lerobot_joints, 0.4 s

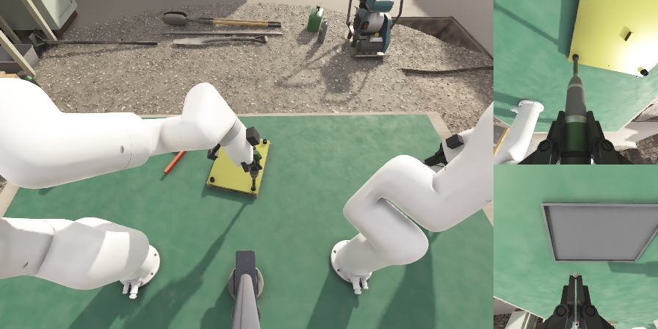R joints -54 26 -1 109 19 62 37, 387 -692 71, 9 36 -93, -97 24 0, 2. L joints 17 -19 32 143 46 41 105, 308 -30 206, -1 -46 -89, 100 -2 0, 30. Camera -90 -1 795, 55 -1 -84, -2 -100 0
{"right_j1.pos": -53.5, "right_j2.pos": 26.0, "right_j3.pos": -1.2, "right_j4.pos": 108.8, "right_j5.pos": 19.4, "right_j6.pos": 61.5, "right_j7.pos": 37.4, "right_grip.pos": 2, "left_j1.pos": 16.5, "left_j2.pos": -18.8, "left_j3.pos": 31.8, "left_j4.pos": 143.3, "left_j5.pos": 45.6, "left_j6.pos": 40.9, "left_j7.pos": 105.0, "left_grip.pos": 33}

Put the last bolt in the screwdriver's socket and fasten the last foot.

{"right_j1.pos": -53.5, "right_j2.pos": 26.0, "right_j3.pos": -1.2, "right_j4.pos": 108.8, "right_j5.pos": 19.4, "right_j6.pos": 61.5, "right_j7.pos": 37.4, "right_grip.pos": 0, "left_j1.pos": 16.6, "left_j2.pos": -18.3, "left_j3.pos": 32.0, "left_j4.pos": 143.4, "left_j5.pos": 45.7, "left_j6.pos": 40.3, "left_j7.pos": 104.8, "left_grip.pos": 0}
